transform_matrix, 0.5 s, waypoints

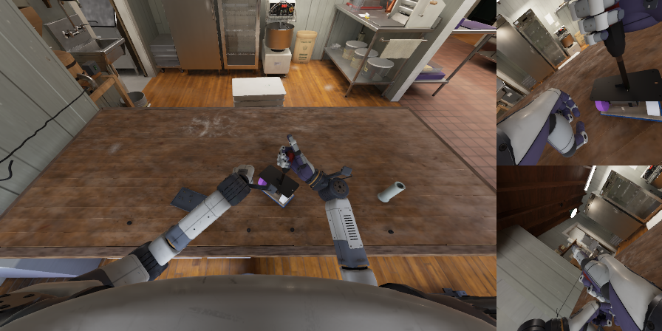R 474 -84 293, -11 97 21, 98 7 17, 0, tips 67 94 80, 21 42 77, 5 34 63, -11 32 60, -28 42 71. L 479 -7 127, 13 -10 -99, -98 12 -14, 3, tips 18 -34 106, 18 -60 107, 6 -44 74, -10 -40 66, -21 -39 60. Base. Head 0 52. Camera 125 0 699, 61 0 -79, 0 -100 0
right matrix: -0.150 0.983 -0.109 0.474 -0.222 0.074 0.972 -0.084 0.963 0.170 0.207 0.293; gripper: 0.000; thumb: 0.067 0.094 0.080; index: 0.021 0.042 0.077; middle: 0.005 0.034 0.063; ring: -0.011 0.032 0.060; little: -0.028 0.042 0.071
left matrix: -0.129 -0.983 0.133 0.479 -0.988 0.116 -0.098 -0.007 0.081 -0.144 -0.986 0.127; gripper: 0.003; thumb: 0.018 -0.034 0.106; index: 0.018 -0.060 0.107; middle: 0.006 -0.044 0.074; ring: -0.010 -0.040 0.066; little: -0.021 -0.039 0.060
base: 0.000 0.000 0.000
head: -0.001 0.909

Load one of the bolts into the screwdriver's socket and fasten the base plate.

right matrix: -0.151 0.982 -0.109 0.474 -0.218 0.074 0.973 -0.080 0.964 0.171 0.203 0.291; thumb: 0.064 0.096 0.080; index: 0.022 0.042 0.074; middle: 0.005 0.036 0.060; ring: -0.012 0.033 0.057; little: -0.028 0.042 0.070
left matrix: -0.129 -0.983 0.133 0.478 -0.988 0.116 -0.098 -0.007 0.081 -0.144 -0.986 0.127; gripper: 0.004; thumb: 0.018 -0.034 0.107; index: 0.018 -0.059 0.107; ring: -0.010 -0.041 0.065
head: -0.002 0.908
